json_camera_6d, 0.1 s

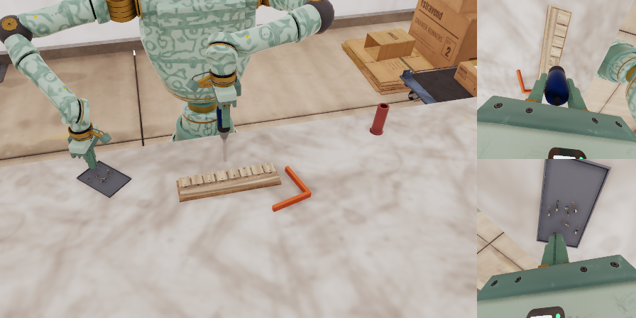R -466 15 1313, 0 72 69, -14 68 -72, 2. L -40 -114 1149, 0 72 69, -23 -67 70, 37. Base. Camera 1711, 0 -73 -69
{"right": {"position": [-0.466, 0.015, 1.313], "rotation": [0.990, 0.101, -0.100, -0.142, 0.683, -0.716], "gripper": 0.002}, "left": {"position": [-0.040, -0.114, 1.149], "rotation": [-0.974, 0.154, -0.167, -0.228, -0.673, 0.704], "gripper": 0.037}, "base": [0.000, 0.000, 0.000]}

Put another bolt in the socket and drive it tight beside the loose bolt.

{"right": {"position": [-0.451, 0.009, 1.308], "rotation": [0.986, 0.049, -0.161, -0.151, 0.679, -0.719], "gripper": 0.000}, "left": {"position": [-0.065, -0.136, 1.147], "rotation": [-0.974, 0.152, -0.169, -0.227, -0.673, 0.704], "gripper": 0.027}, "base": [0.000, 0.000, 0.000]}
